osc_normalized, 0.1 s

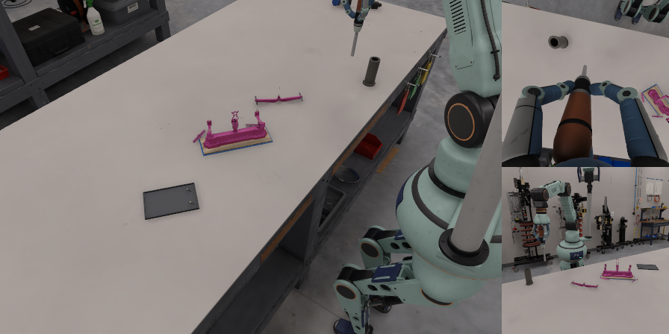R 422 -352 298, -4 -4 -100, 33 94 -6, 21, tips 0 -26 145, 14 6 143, -14 6 143. Base. Camera -13 787 836, 42 -55 -73, -80 -60 -1

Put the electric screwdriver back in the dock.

[-0.057, -0.138, -0.017, 0.003, -0.018, -0.065, 0.91, 0.000, 0.000, 0.000, 0.000, 0.000, 0.000, 0.000, 0.000, 0.000, 0.000, 0.000, 0.000]
